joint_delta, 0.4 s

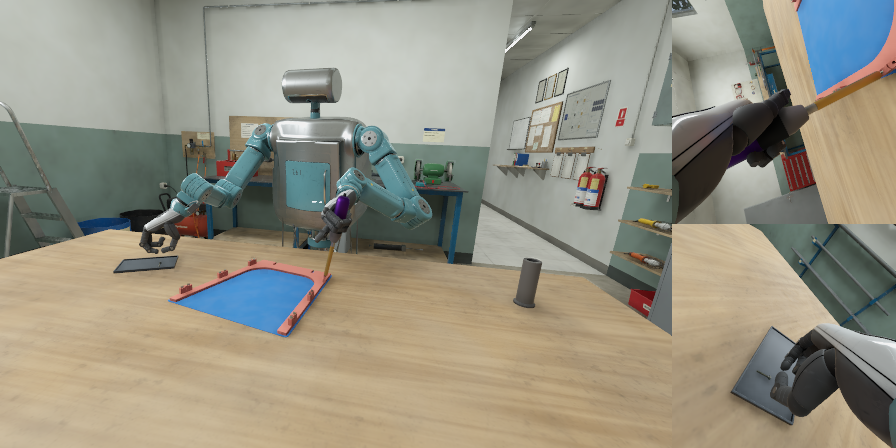R joints 48 9 -31 78 -9 -93 74, 626 -212 31, 7 5 -100, 64 -77 1, 0, tips 18 37 106, 19 58 108, 7 43 74. L joints 19 39 -18 129 -8 -72 -15, 538 342 154, 50 69 -53, -84 54 -9, 0, tips 65 -96 79, 21 -30 76, 5 -27 63. Torso joints 249. Base. Camera 1187 598 353, -89 -40 -24, -42 91 4

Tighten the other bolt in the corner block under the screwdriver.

R500500500501500500500500t500500500i499500499m500500500 L472535521504544576501501t499500501i501500491m500495495
